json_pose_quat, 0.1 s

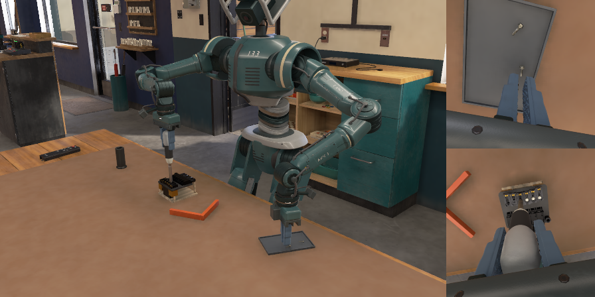R 414 -84 210, 0 0 -100, 2 -100 0, 35. L 358 452 32, 0 0 -100, 45 89 0, 8. Base. Camera 1211 1233 722, -59 -74 -33, -77 63 -3
{"right": {"position": [0.414, -0.084, 0.210], "rotation": [0.001, -1.000, -0.011, 0.002], "gripper": 0.035}, "left": {"position": [0.358, 0.452, 0.032], "rotation": [0.000, 0.229, 0.973, -0.001], "gripper": 0.008}, "base": [0.000, 0.000, 0.000]}

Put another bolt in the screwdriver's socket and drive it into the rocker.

{"right": {"position": [0.414, -0.083, 0.205], "rotation": [0.001, -1.000, -0.011, 0.004], "gripper": 0.000}, "left": {"gripper": 0.009}}
